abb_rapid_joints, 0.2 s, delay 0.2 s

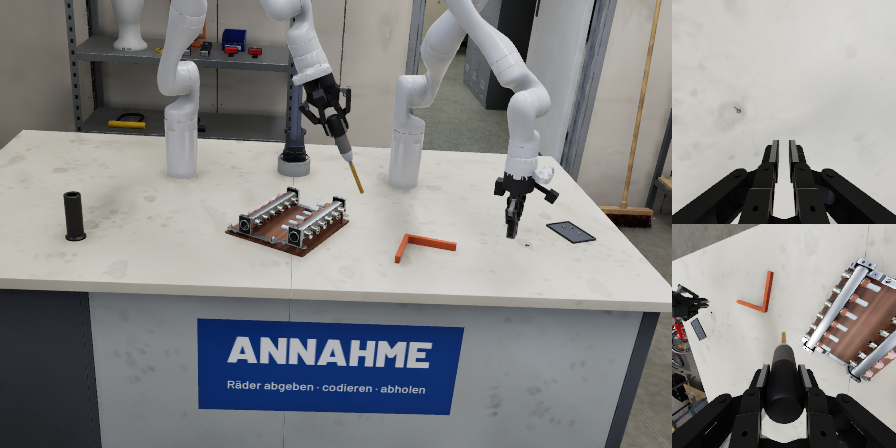R joints 33 23 -10 89 -18 53 -37, 404 92 1041, 0 41 -91, -6 -91 -41, 31. L joints -10 40 23 100 -20 41 -20, 496 541 831, 3 4 -100, 89 -46 0, 11. Camera 2093 -18 1566, -90 7 -42, 4 100 7
T_ROB_R: MoveAbsJ [33.2,22.8,-10.3,88.6,-17.7,53.5,-36.9], vmax, fine, tool0;
T_ROB_R: g_MoveTo 31.4;
T_ROB_L: MoveAbsJ [-10.2,39.9,22.8,100.3,-20.0,41.5,-19.8], vmax, fine, tool0;
T_ROB_L: g_MoveTo 11.0;

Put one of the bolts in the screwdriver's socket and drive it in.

T_ROB_R: MoveAbsJ [33.1,22.7,-10.3,88.6,-17.7,53.5,-36.8], vmax, fine, tool0;
T_ROB_R: g_MoveTo 0.6;
T_ROB_L: MoveAbsJ [-15.8,39.7,17.4,99.1,-16.2,42.5,-5.1], vmax, fine, tool0;
